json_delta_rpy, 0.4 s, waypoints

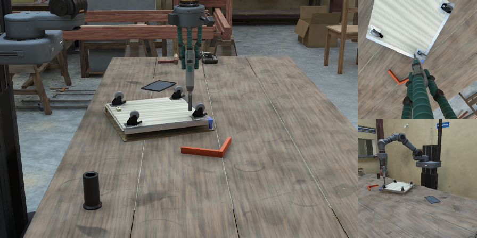R 641 -135 230, 1 3 -100, 2 100 3, 33. Base. Camera 630 -1878 649, -1 94 -33, 100 1 -1

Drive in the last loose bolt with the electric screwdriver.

{"arm": {"position": {"x": -0.1, "y": 0.0, "z": -14.6}, "rotation": {"roll": -0.1, "pitch": -0.1, "yaw": 0.1}, "grip": 0.15}}
